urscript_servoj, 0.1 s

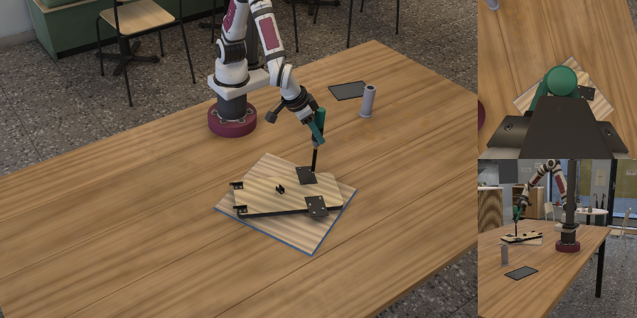R joints 12 20 113 23 59 -125, 389 36 183, 17 46 -87, 94 -34 0, 30. Camera 1183 -754 1045, -63 42 -65, 55 83 0
servoj([0.2141, 0.3452, 1.9693, 0.4101, 1.0244, -2.1742])
rq_move(161)

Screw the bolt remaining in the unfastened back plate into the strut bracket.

servoj([0.2154, 0.3302, 1.9593, 0.3920, 1.0495, -2.1643])
rq_move(255)
